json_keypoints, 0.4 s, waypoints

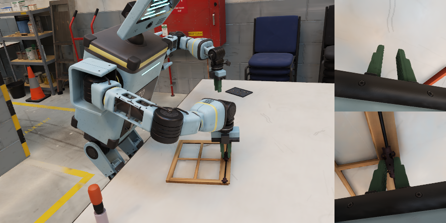R 489 -53 37, 0 0 -100, 97 25 0, 15. L 312 473 113, -1 0 -100, 71 -70 -1, 24. Base. Camera 775 -1096 755, -41 81 -42, 91 41 -11
{"right": {"points": [489.4, -53.2, 156.5, 472.5, -57.6, 36.6, 506.0, -49.1, 36.5]}, "left": {"points": [313.2, 473.0, 232.5, 328.0, 458.0, 112.3, 296.9, 488.8, 112.7]}, "base": [0.0, 0.0, 0.000]}

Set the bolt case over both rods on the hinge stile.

{"right": {"points": [488.4, -52.8, 149.8, 473.9, -56.7, 29.9, 502.7, -49.0, 29.8]}, "left": {"points": [313.3, 472.8, 232.3, 328.1, 457.8, 112.2, 297.0, 488.6, 112.5]}, "base": [-0.2, 0.0, 0.000]}
